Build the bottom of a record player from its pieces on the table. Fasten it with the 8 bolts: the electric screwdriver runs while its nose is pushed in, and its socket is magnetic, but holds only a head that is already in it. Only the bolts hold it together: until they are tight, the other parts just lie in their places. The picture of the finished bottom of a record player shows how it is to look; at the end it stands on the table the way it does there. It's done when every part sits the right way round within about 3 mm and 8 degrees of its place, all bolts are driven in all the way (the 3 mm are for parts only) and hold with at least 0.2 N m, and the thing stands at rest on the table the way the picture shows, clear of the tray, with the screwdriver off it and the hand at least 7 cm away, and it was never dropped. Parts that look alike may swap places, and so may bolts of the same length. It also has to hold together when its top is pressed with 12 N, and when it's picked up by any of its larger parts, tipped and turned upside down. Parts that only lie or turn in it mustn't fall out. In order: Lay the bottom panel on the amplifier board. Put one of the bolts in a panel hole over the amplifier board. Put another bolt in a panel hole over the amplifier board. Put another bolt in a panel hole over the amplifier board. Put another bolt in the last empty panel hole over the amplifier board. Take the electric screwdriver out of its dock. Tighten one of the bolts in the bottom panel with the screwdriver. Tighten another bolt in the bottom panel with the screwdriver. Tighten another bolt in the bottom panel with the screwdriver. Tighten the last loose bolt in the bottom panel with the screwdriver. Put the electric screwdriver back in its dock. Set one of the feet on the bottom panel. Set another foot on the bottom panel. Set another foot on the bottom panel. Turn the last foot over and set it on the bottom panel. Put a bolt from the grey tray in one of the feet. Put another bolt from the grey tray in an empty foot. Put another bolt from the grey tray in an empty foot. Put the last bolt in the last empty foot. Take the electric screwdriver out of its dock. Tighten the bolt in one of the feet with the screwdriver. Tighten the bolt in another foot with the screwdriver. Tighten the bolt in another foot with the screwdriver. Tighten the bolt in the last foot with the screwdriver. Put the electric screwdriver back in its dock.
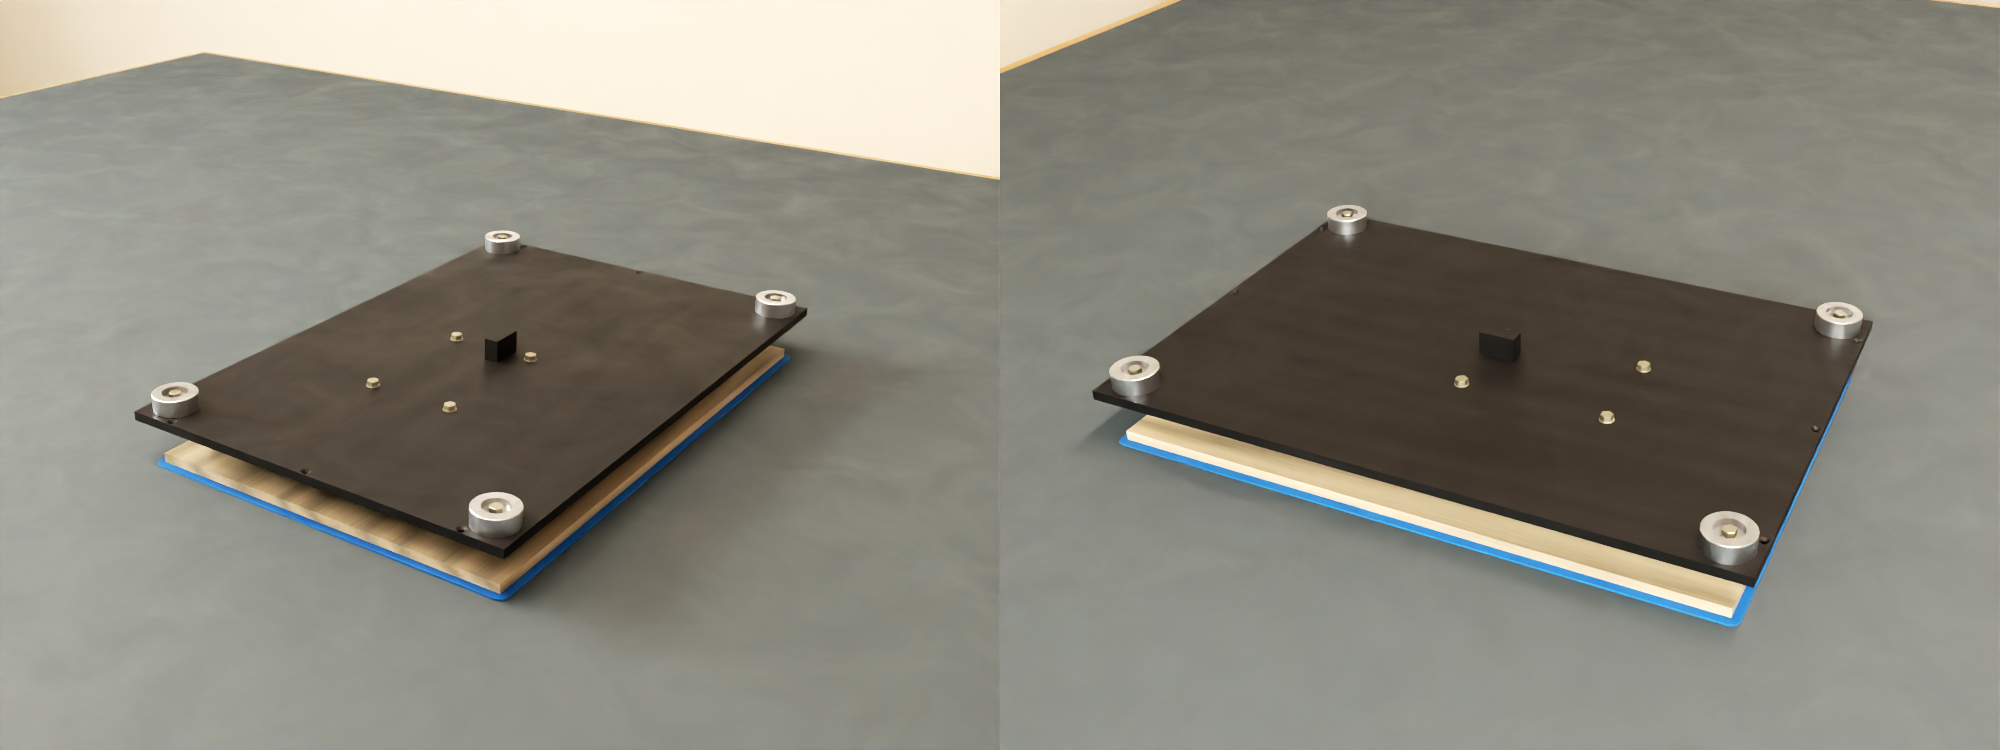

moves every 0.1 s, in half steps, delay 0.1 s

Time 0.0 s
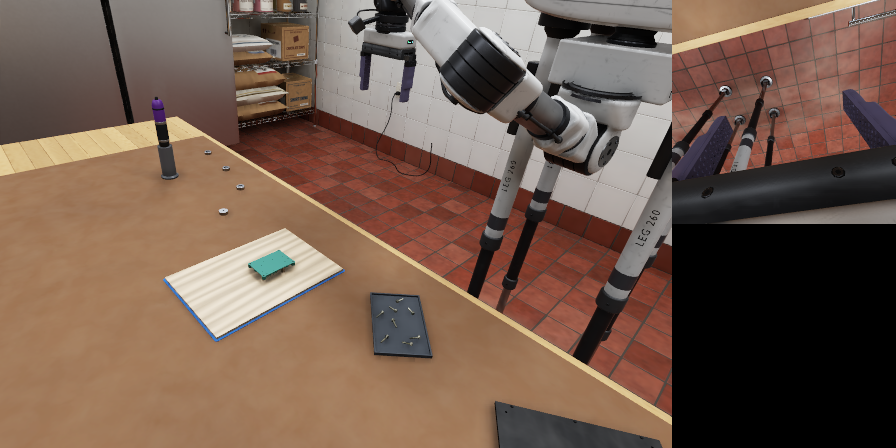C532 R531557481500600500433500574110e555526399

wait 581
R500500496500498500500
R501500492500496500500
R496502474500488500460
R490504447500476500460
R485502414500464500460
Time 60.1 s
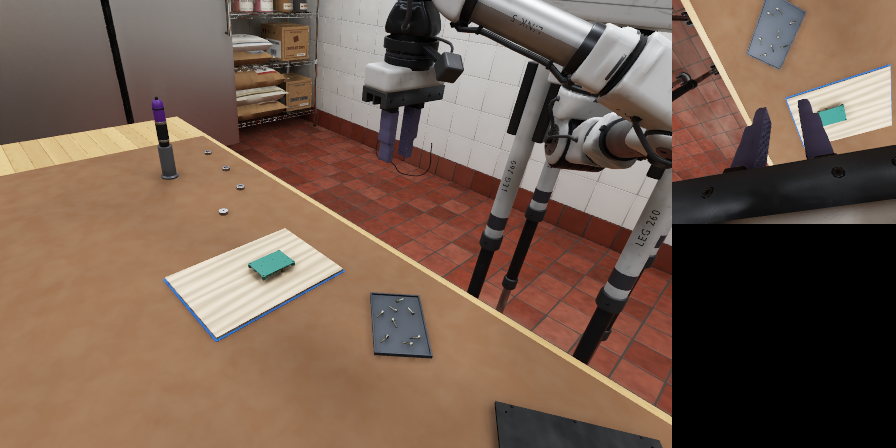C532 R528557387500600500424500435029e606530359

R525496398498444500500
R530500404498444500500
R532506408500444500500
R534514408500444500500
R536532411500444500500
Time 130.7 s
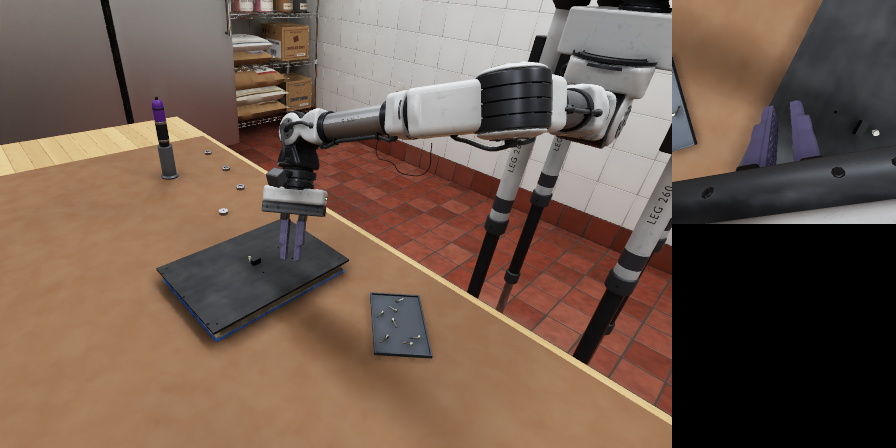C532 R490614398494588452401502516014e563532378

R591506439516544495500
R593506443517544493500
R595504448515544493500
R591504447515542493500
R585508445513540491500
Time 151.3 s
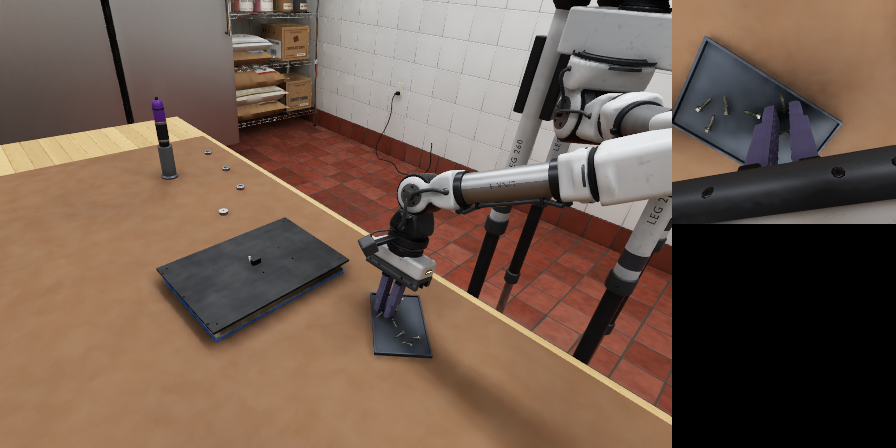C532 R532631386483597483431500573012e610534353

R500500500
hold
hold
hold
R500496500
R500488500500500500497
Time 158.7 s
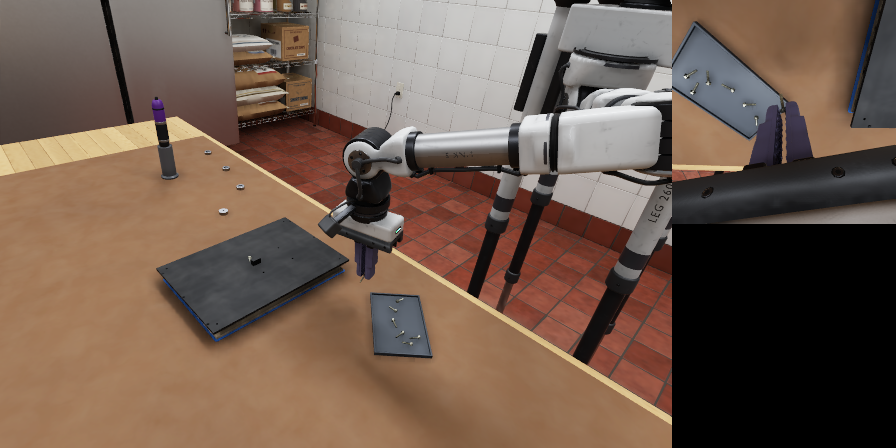C532 R521614394510599507415504553006e598531356

R440500541545464472500
R440500541546464474500
R442500541548464478500
R442502541550466482500
R443502539551466488500
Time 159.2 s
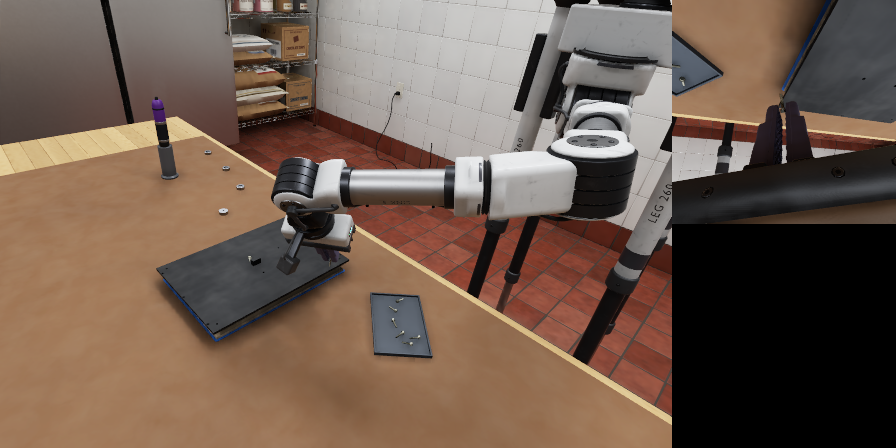C532 R505614405523582552404510527006e581548362

R445500540553466490500
R443502537553466494500
R445504538548470498500
R455504532540474501500
R468506525530480502500
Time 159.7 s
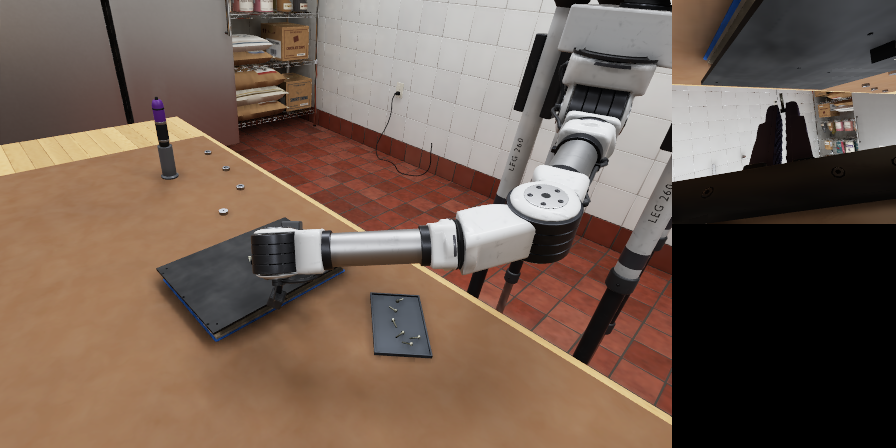C532 R490614414507549587400509503006e575568367

R479516514518488503500
R489526507508496503500
R498524500504498500500
R502516498
R502508498
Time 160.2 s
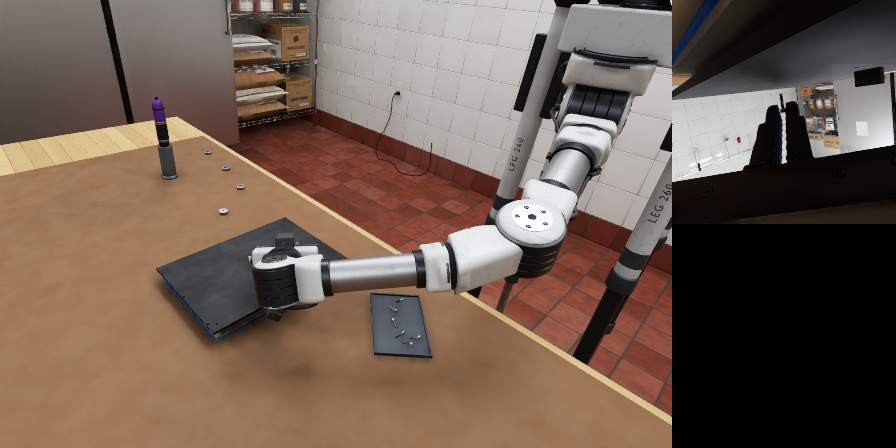C532 R487619417499538593400508496006e575577371

hold
hold
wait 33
R498502500
R498506500
R498508500
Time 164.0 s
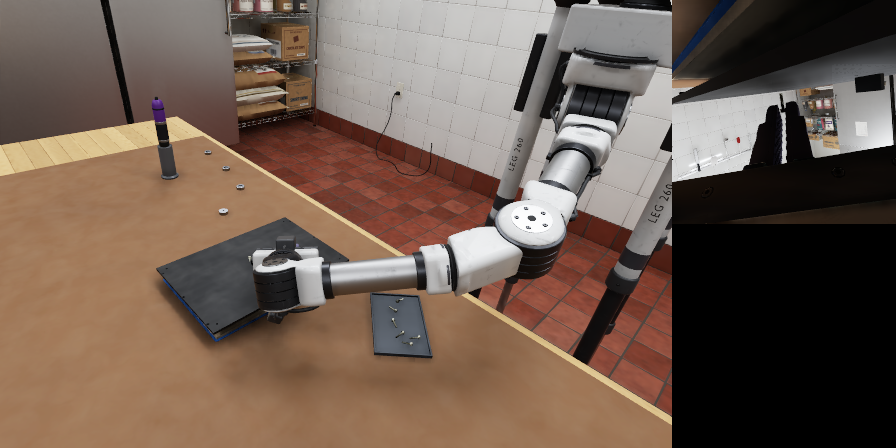C532 R487620416499538592400507496006e575578371

R498506498
R500504498
R500504500
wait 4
R500504500498500500500
hold
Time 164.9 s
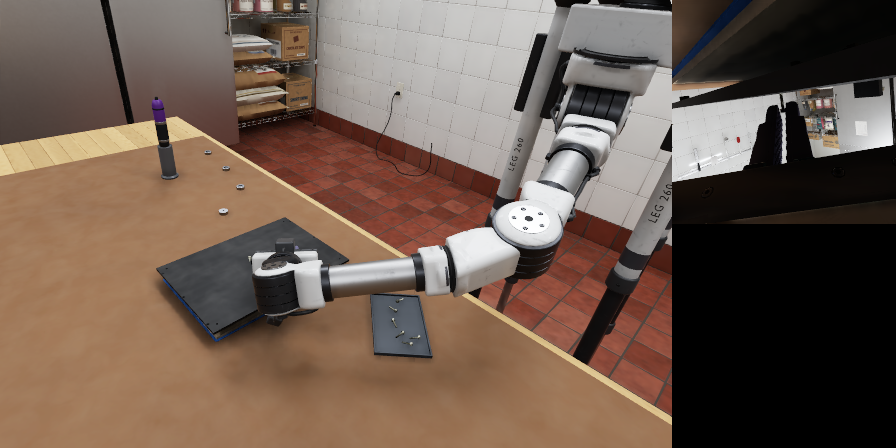C532 R486621416499538593400507496006e574578372

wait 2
R502502500
R502500500
R502500500
R502500500
hold
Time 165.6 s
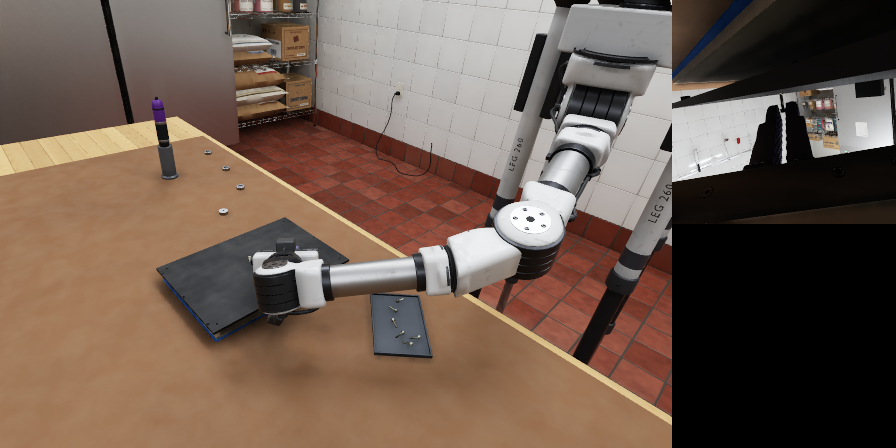C532 R487621416499538592400507496006e575578371

R500502500
R500504500
R500504500
hold
hold
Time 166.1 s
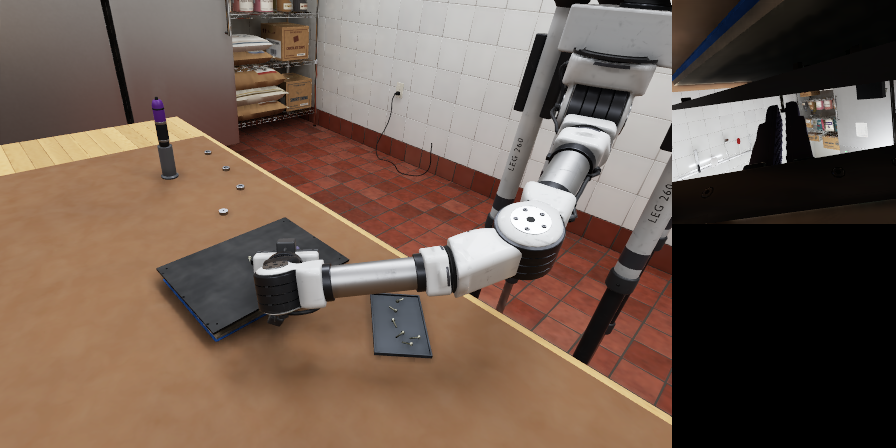C532 R487621416499538592400507496006e575579371

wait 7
R500502502
R500504502
R500504502500500500505
R500504500
hold
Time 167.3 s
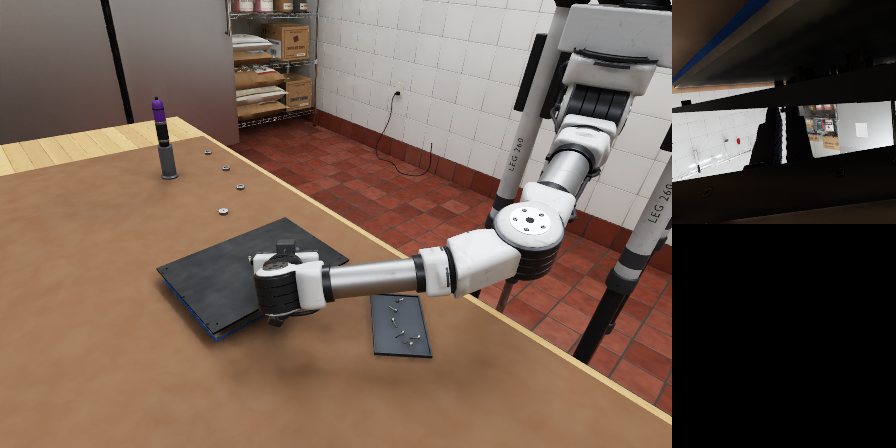C532 R487622417499538592400507496006e575579371

hold
hold
hold
hold
hold
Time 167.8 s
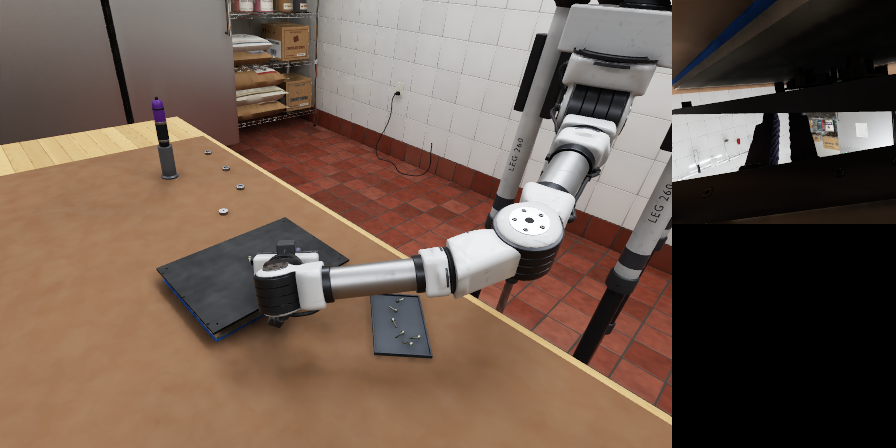C532 R487622417499538592400507496011e575579371

hold
hold
hold
hold
hold
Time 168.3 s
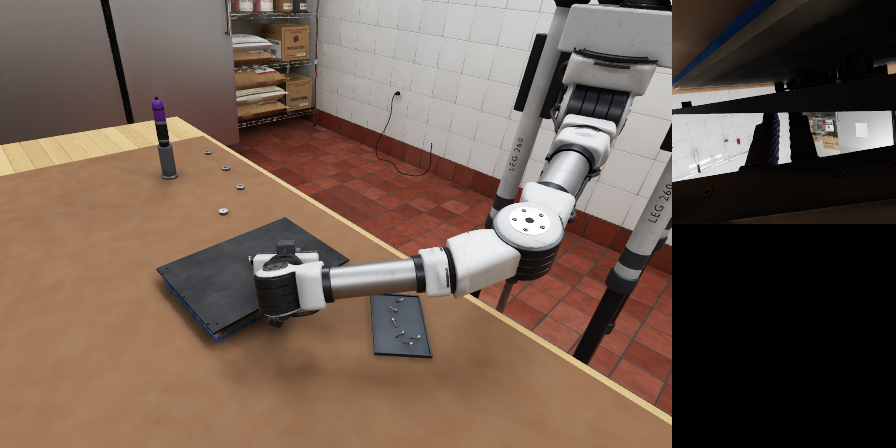C532 R487622417499538592400507496011e575579371

hold
hold
hold
hold
hold
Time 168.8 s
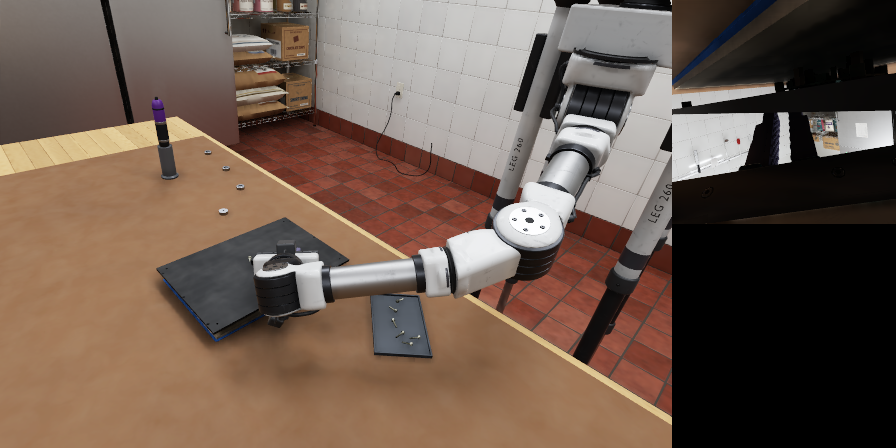C532 R487622417499538592400507496011e575579371

hold
hold
hold
hold
hold
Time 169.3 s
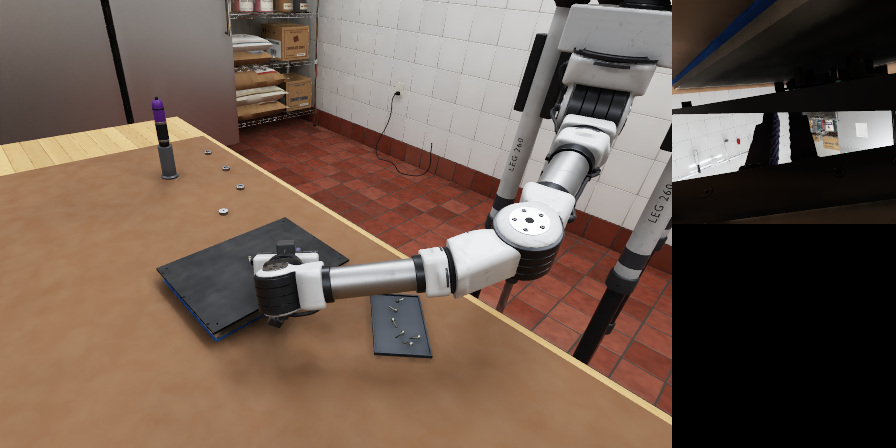C532 R487622417499538592400507496011e575579371

hold
hold
hold
hold
hold
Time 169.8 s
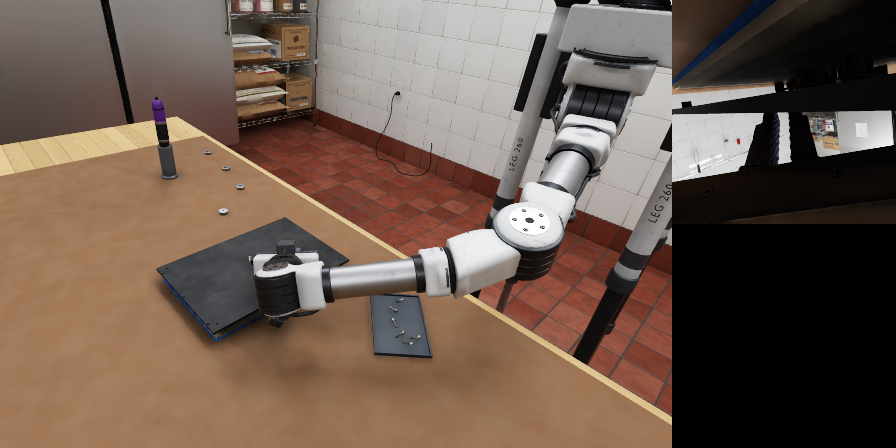C532 R487622417499538592400507496011e575579371

hold
hold
hold
hold
hold
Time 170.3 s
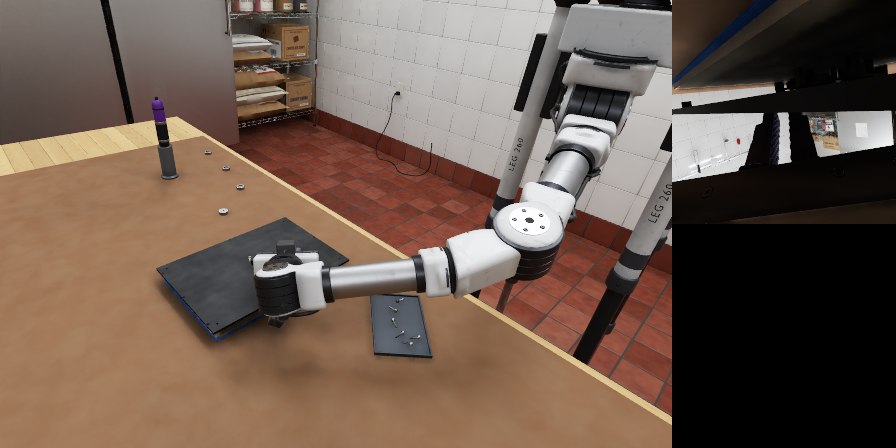C532 R487622417499538592400507496011e575579371

hold
hold
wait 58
R500496500
R500490500
R500478500
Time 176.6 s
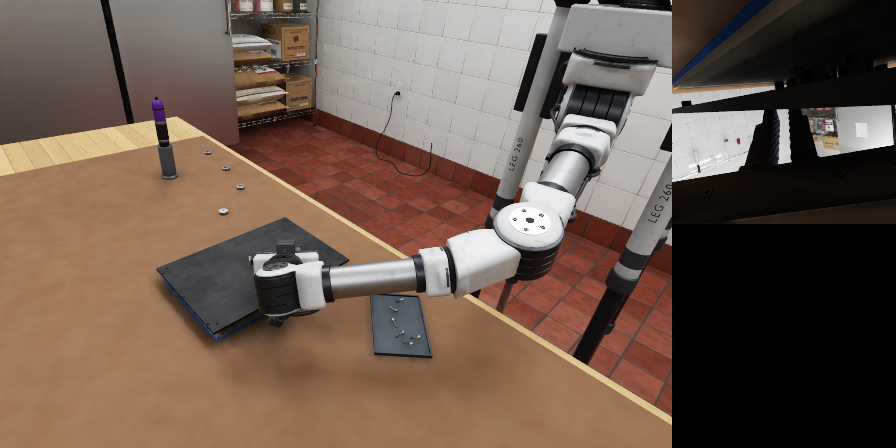C532 R487622417499538592400507496011e575579371

R502464500
R502460500
R500470500
R500484502
R500494500
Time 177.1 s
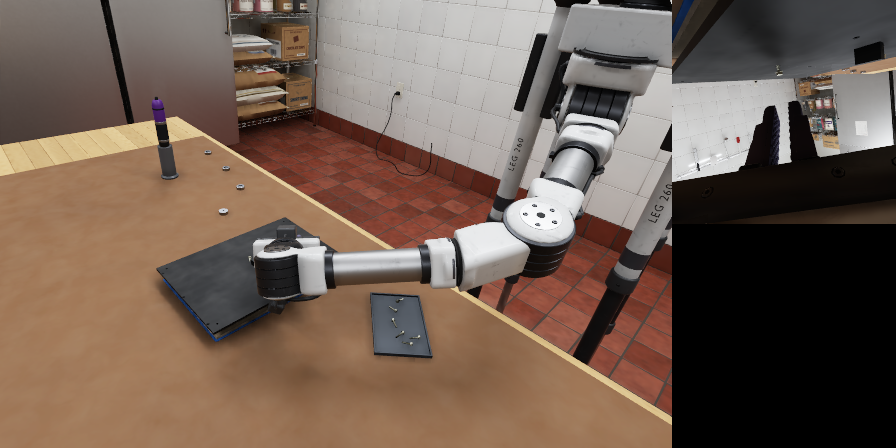C532 R487614417499539592400507496011e576576369

R500498500
hold
hold
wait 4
B500498500
B500494500
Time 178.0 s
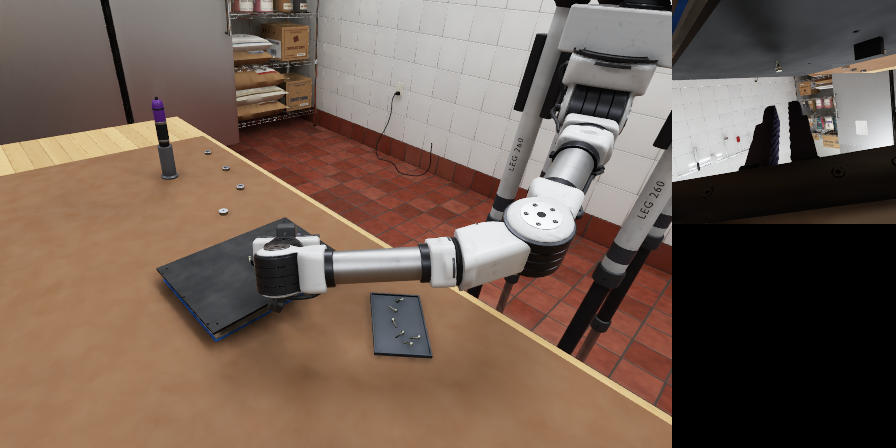C532 R487613417499538592400507496011e576575369

B500489500
B501485500
B501481500
B501477500
B501473500
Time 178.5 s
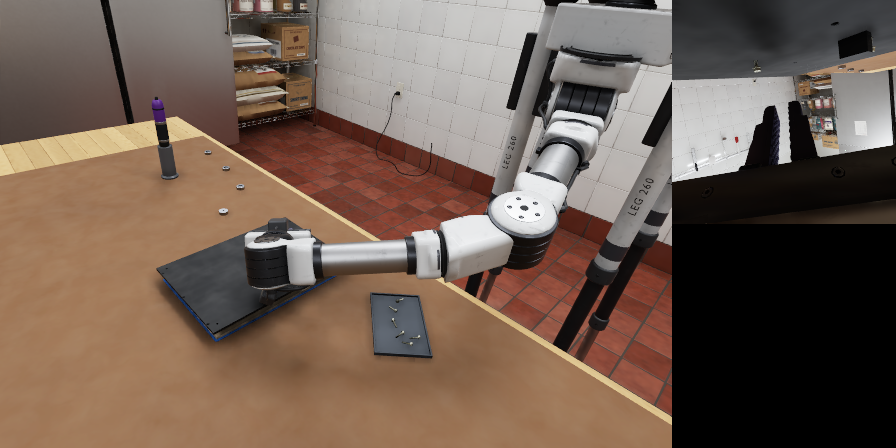C532 R482613422499538592400507496011e572575373

B501470500
B501467500
B501464500
B501461500
B502459500
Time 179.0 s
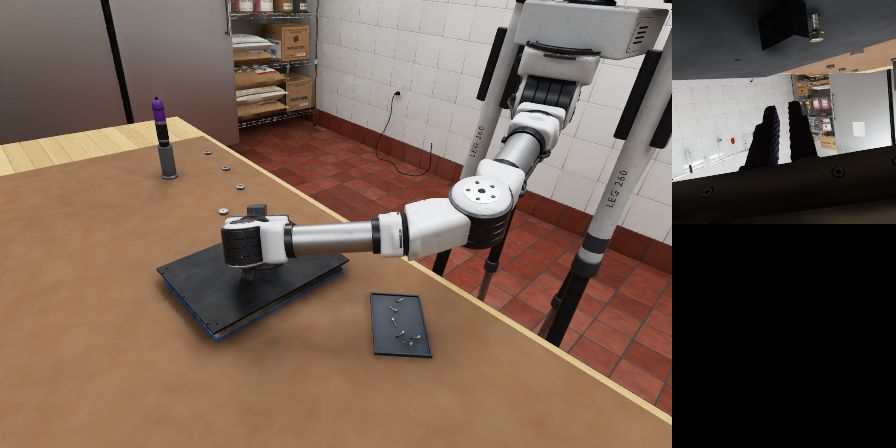C532 R470613434499538592400507496011e561575385

B502458500
B502456500
B501455500
B502454501
B502454501
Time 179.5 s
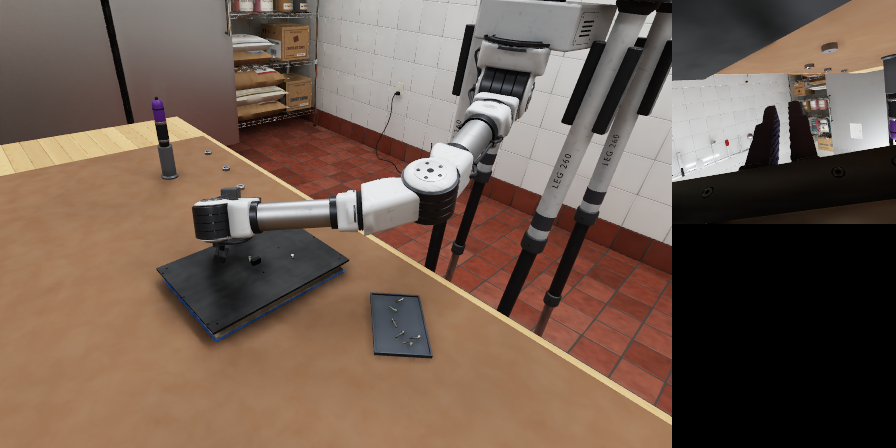C532 R454613450499539592400507496011e545575401

B502454500
B501454500
B501455500
B501457500
B502459500
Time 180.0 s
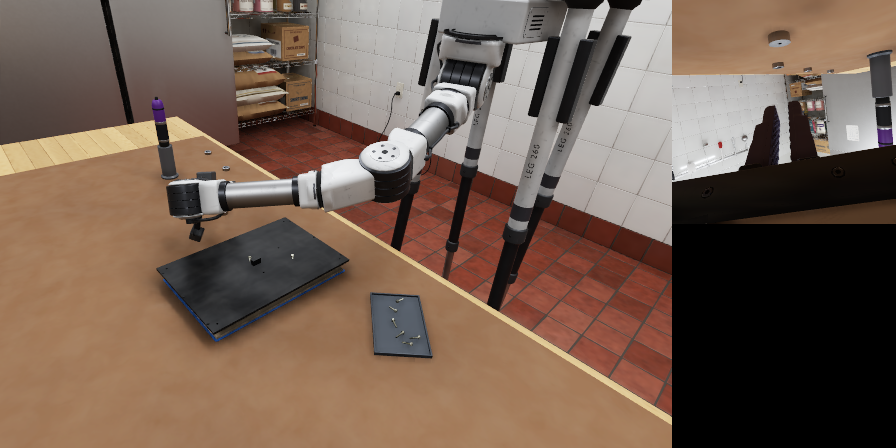C532 R438613467499539592400507496011e529575418

B502460500
B502463500
B501466500
B501469500
B501472500
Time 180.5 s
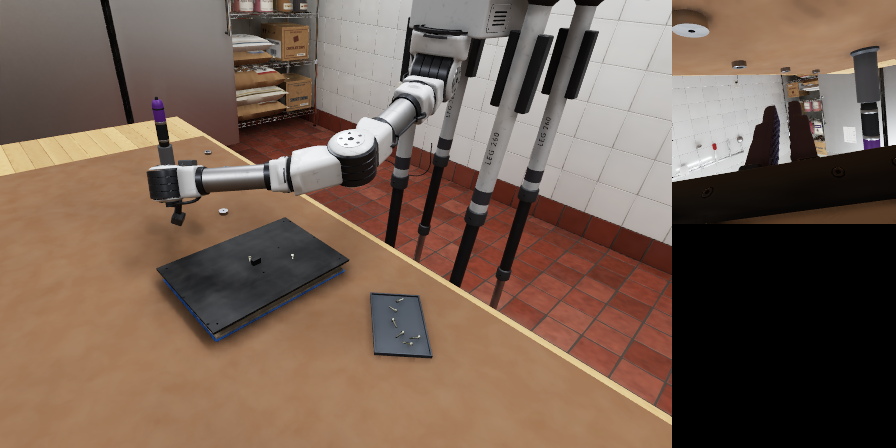C532 R424613481499539592400507496011e514575432

B501476500
B501479500
B500483500
B500488500
B500492500
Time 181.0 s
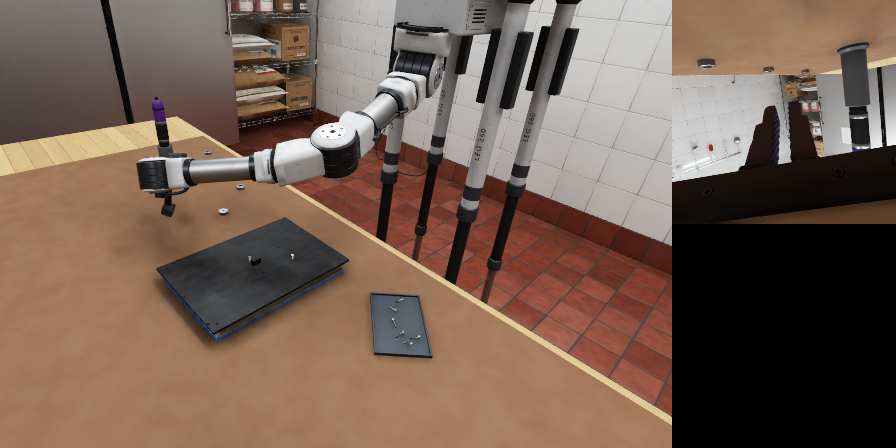C532 R416614489499539592400507496011e506575440

hold
hold
hold
hold
hold
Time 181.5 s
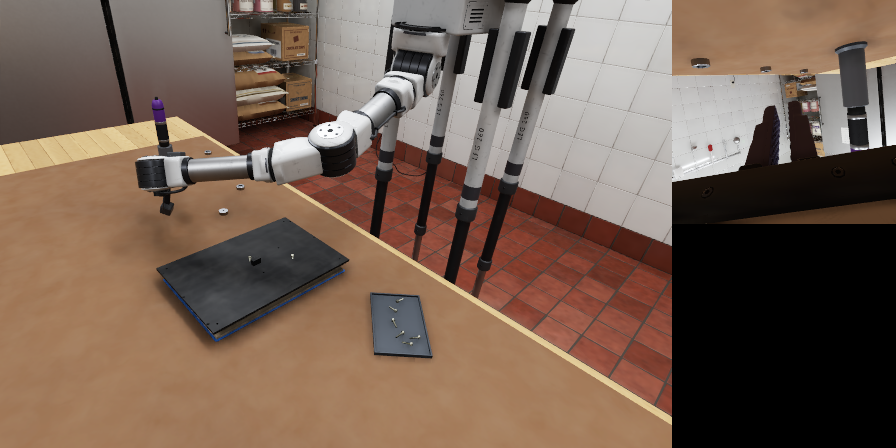C532 R415613489499538592400507496011e504575442

hold
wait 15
R500494500
R500486500
R504486496500498500500
R509492491500496500503
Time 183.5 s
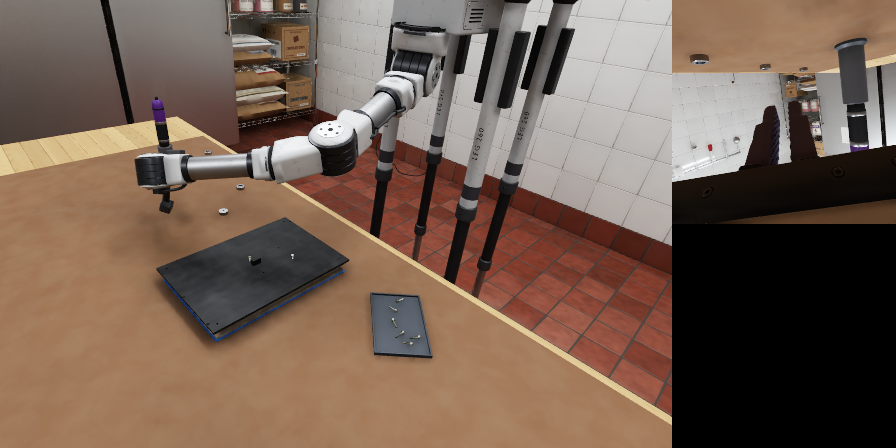C532 R415612490499539592400507496011e505575442

R522498472498490500500
R538502455496484500500
R555502436494478500500
R570502426494474500500
R577500418494472500500e624492454
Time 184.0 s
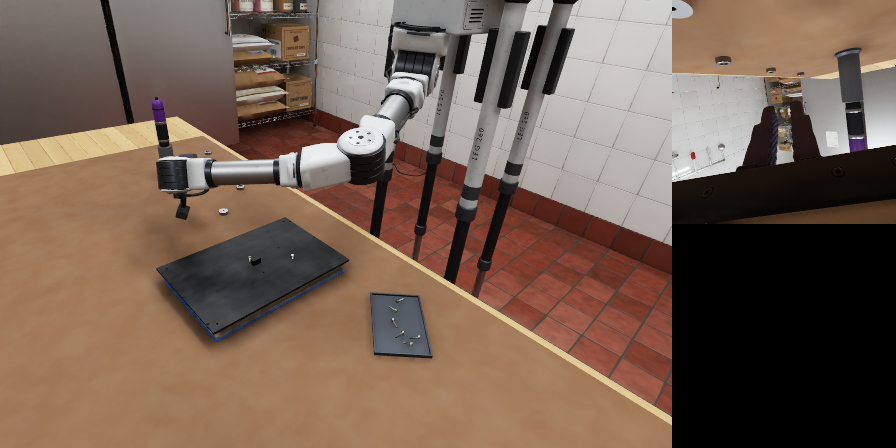C532 R425611479487542590402507482014e519575434

R575502418494472498500
R571500420492472497500
R567500419492472497500
R567500415494474498500
R569500413494474498500
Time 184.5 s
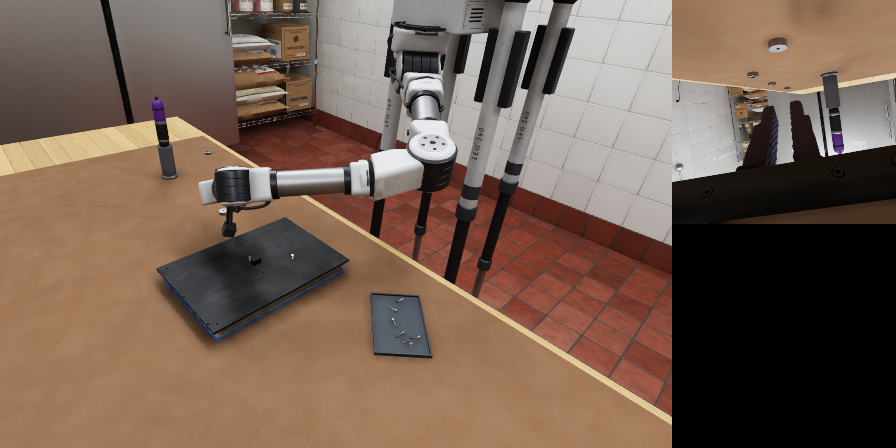C532 R444611458465547581410507457014e550573426

R573500414494472498500e600482502
R577498420492472497500
R579496422492472497500
R579494424494472496500
R578496426494472496500
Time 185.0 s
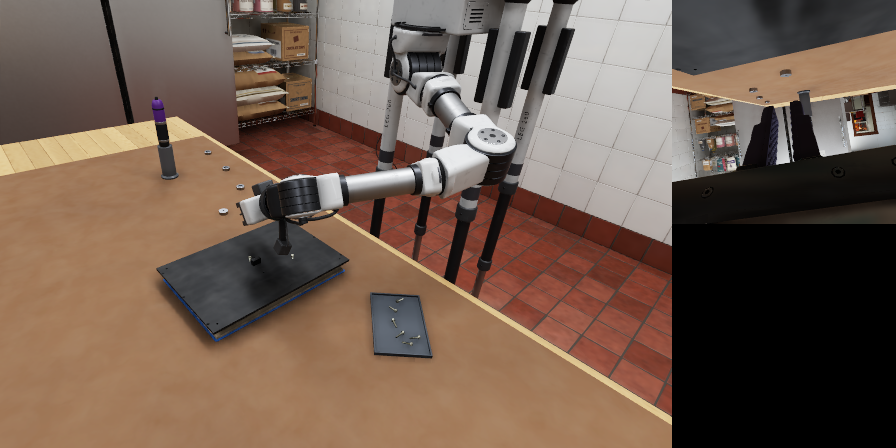C532 R464611437447553566424505435014e576569428

R580500426494474496500
R582504429494474496500
R584504427494472496500e574480532
R580502426494472496500
R576498428494472496500
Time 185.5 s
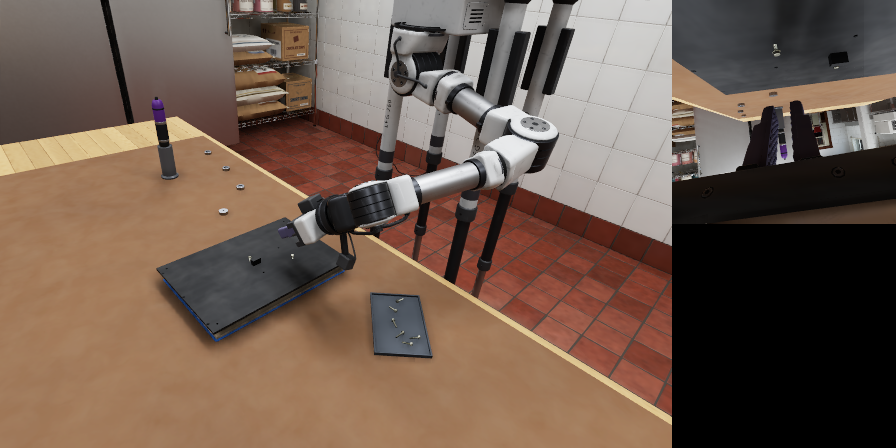C532 R485611418435558549443505418014e598565436

R574498430495472494500
R578500432497472494500
R582502433497472494500
R584502431497472494500
R584502433495472494500e538480531
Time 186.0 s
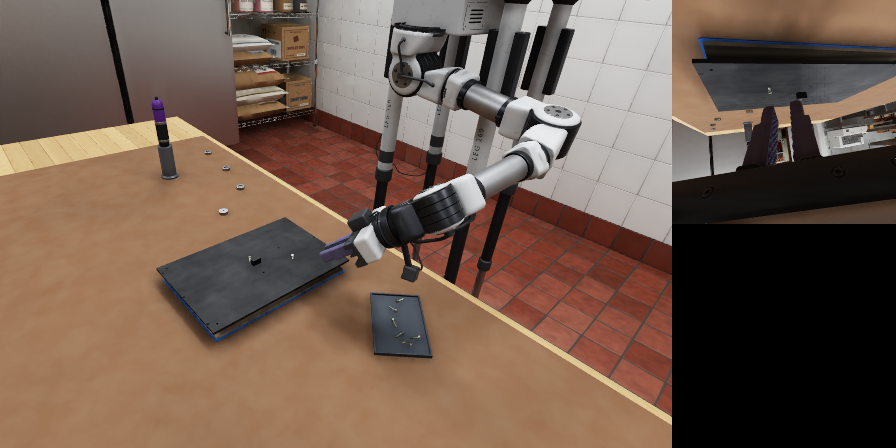C532 R506611400428563529466504406014e611561445

R584500435495472494500
R584500435497472494500
R586502433497472494500
R586504431497472494500
R586510435497474494500
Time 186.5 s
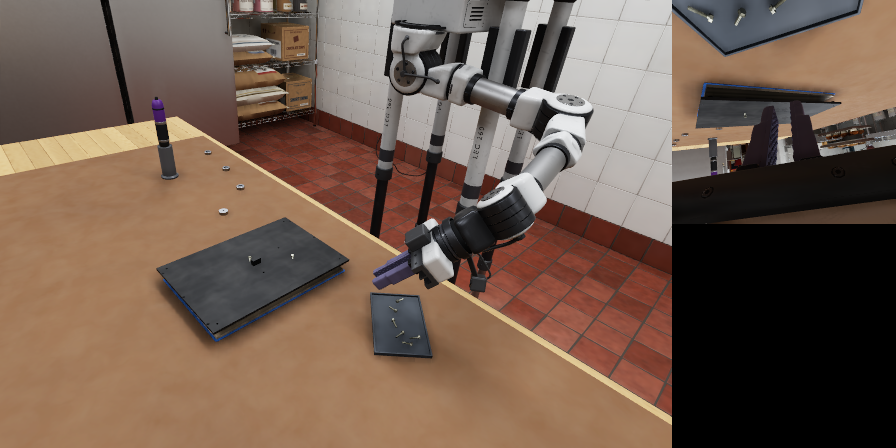C532 R528611383427568508490501400014e620557452

R573528446499476494500
R558548459499482494500
R536562475498488496500
R519566488e496526500
R506552497
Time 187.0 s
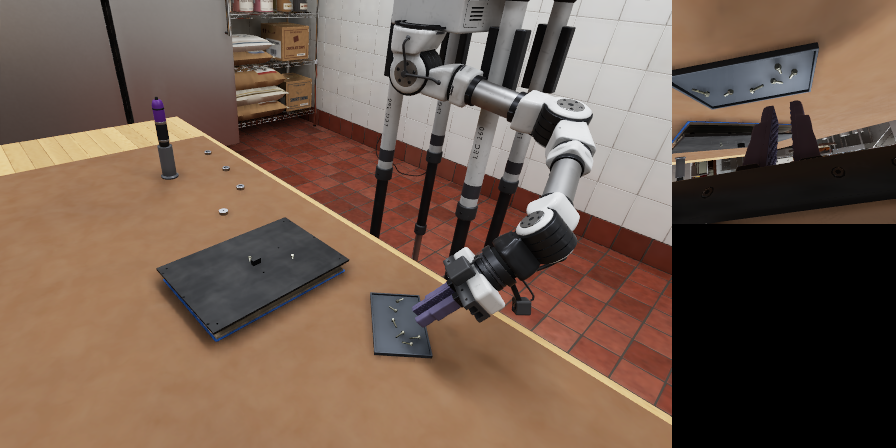C532 R543622372430571495507500400014e622560455

R502530500500498500500
R500512500
hold
R500502500
hold
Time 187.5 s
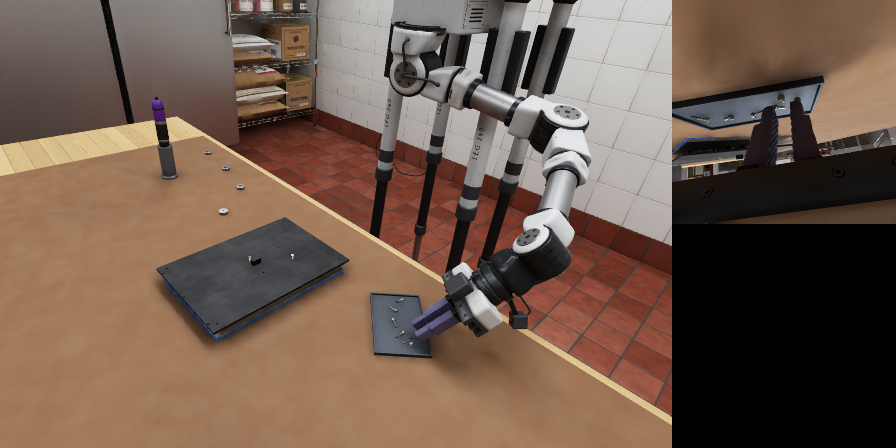C532 R544628372430571494508500400014e621563455

hold
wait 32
R500504498
R502510498500498500500
R504512500
R502510500
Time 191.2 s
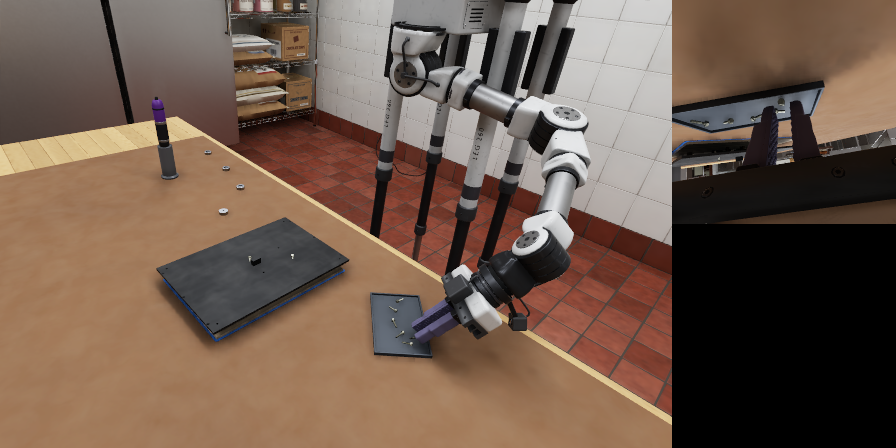C532 R544629372430571494509500400014e621564455

hold
hold
R500500500500500500492
hold
hold
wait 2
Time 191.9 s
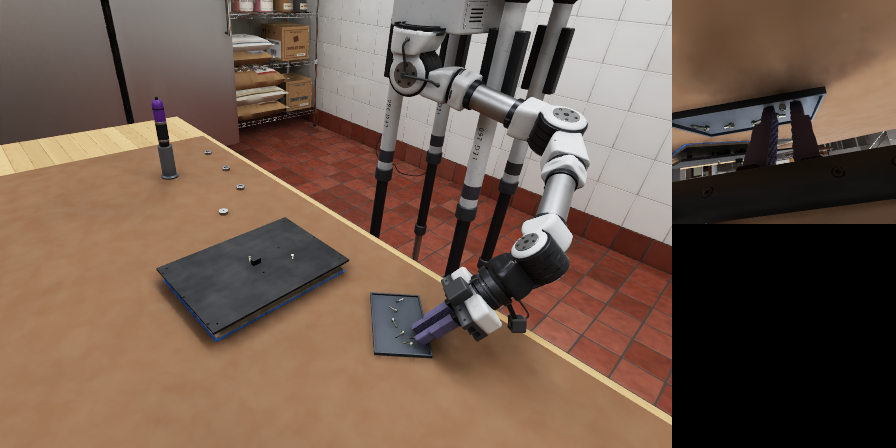C532 R544630372430571494509500400010e621565455

hold
hold
R500494500500500500497
R498486500
R500480500
R500480500
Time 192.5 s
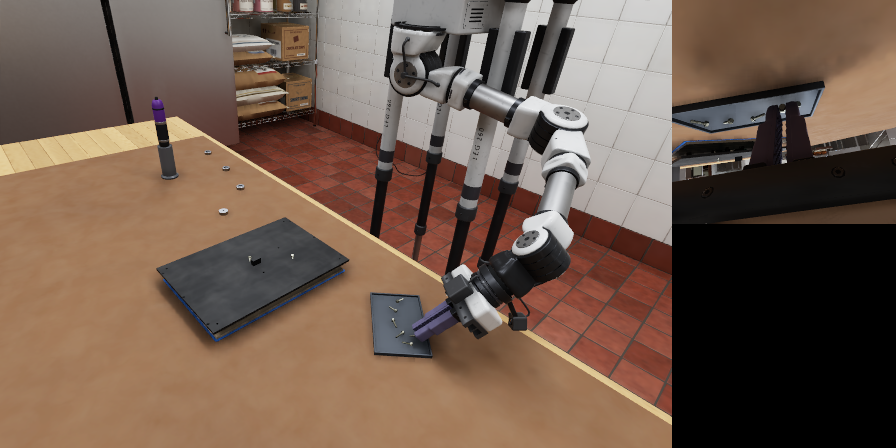C532 R544628372430571494509500400006e621564455

R500486500
hold
hold
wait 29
R498494504500500498500
R495486508500502496500
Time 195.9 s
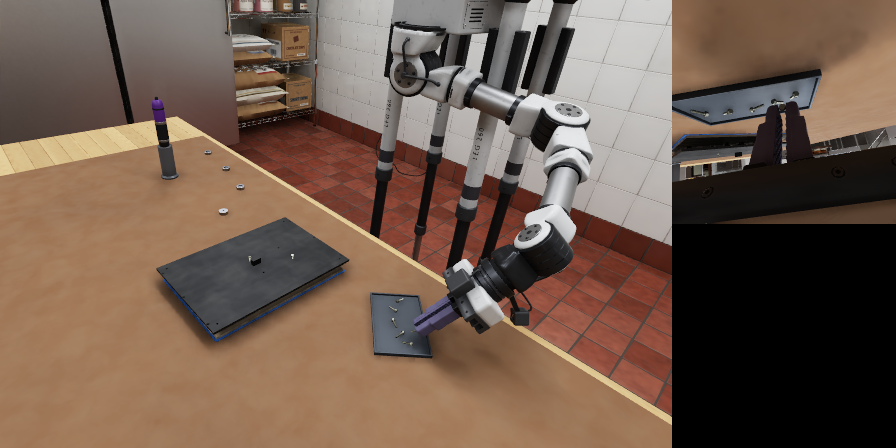C532 R544626372430571494509500400006e622562455

R485468517499510488500
R465446531500520476500
R444442548499530464500
R429456560496538455500
R420478568492542449500
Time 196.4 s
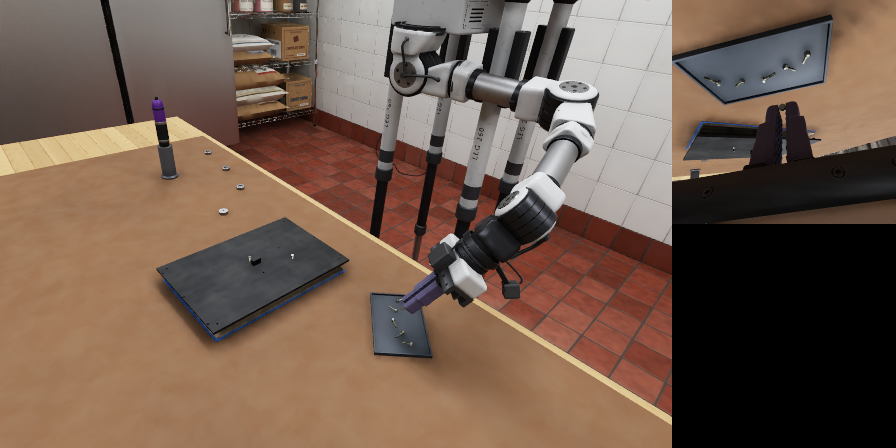C532 R539618377439579500499500400006e619548451

R416490571488542449500
R416498573486544449500
R418502571482544450500
R416504569478544452500e383452456
R416504569474542456500e389488457
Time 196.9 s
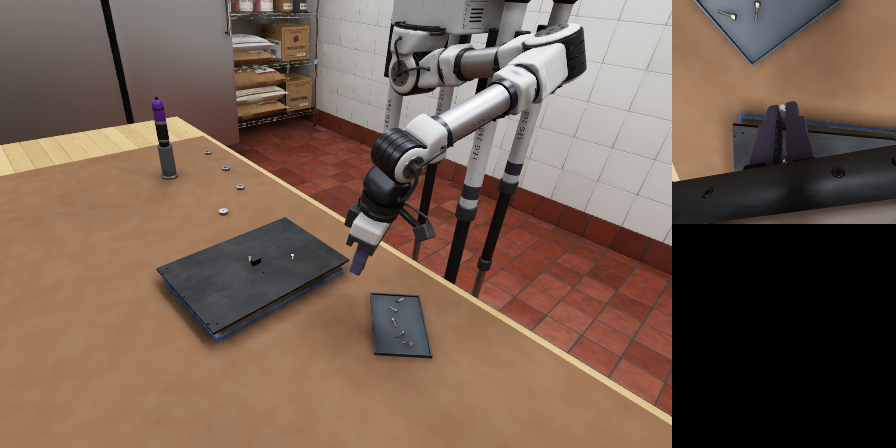C532 R518614395482598507461500408006e596524437

R412502569469542457500e387514457
R410500571465544459500e371510463
R412504571463544463500
R416504569461542465500e349500487
R425502562462538471500e362516495
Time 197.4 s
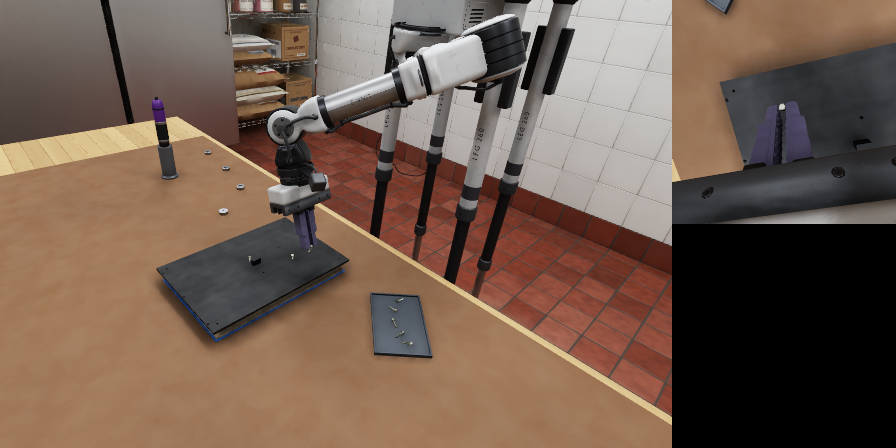C532 R493615414521595476426500433006e563522428

R435502553468532477500
R455510538475524486500
R474526522487514493500
R491534507494506496500
R498530500
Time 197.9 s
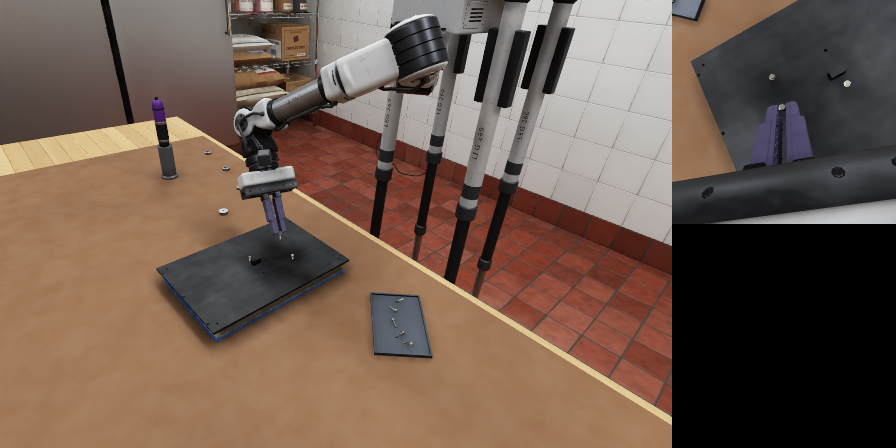C532 R479617426528581448412500453006e535526428

R498518500
hold
hold
hold
hold
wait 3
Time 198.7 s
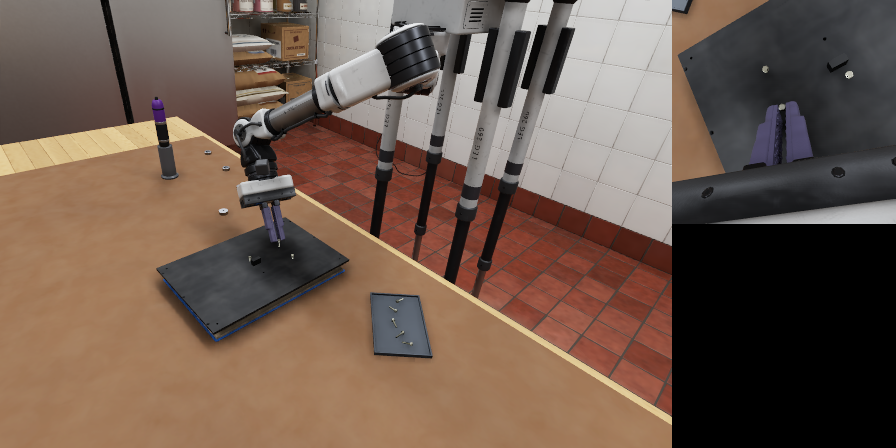C532 R478622426528580447411501454006e533528428

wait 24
R500502498
R500504498
R500506498
hold
R500504498
hold
hold
hold
hold
hold
hold
